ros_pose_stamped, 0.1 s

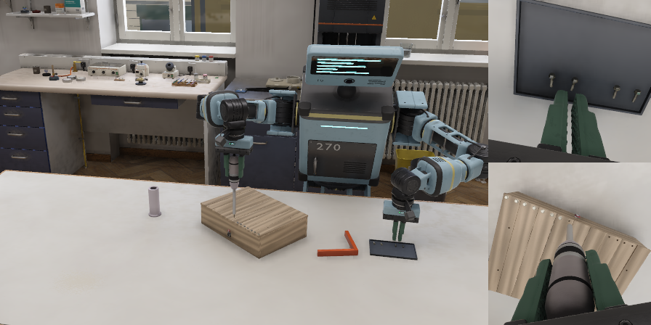R 566 -346 1014, 0 0 -100, -9 -100 0, 33. L 492 191 795, -7 0 -100, -6 -100 1, 6. Base. Camera 2054 -68 1643, -92 -15 -37, -17 99 1
right_pose: {position: {x: 0.5664, y: -0.3462, z: 1.0142}, orientation: {x: -0.999, y: 0.045, z: -0.001, w: 0.001}}
right_gripper: {position: 0.0328}
left_pose: {position: {x: 0.4919, y: 0.1915, z: 0.7954}, orientation: {x: 0.999, y: -0.032, z: -0.036, w: 0.002}}
left_gripper: {position: 0.0064}
base: {forward: 0.0000, left: 0.0000, turn_left: 0.000}

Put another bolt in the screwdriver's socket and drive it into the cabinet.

right_pose: {position: {x: 0.5663, y: -0.3461, z: 1.0151}, orientation: {x: -0.999, y: 0.045, z: 0.000, w: 0.001}}
right_gripper: {position: 0.0000}
left_pose: {position: {x: 0.4918, y: 0.1916, z: 0.7955}, orientation: {x: 0.999, y: -0.032, z: -0.036, w: 0.002}}
left_gripper: {position: 0.0082}
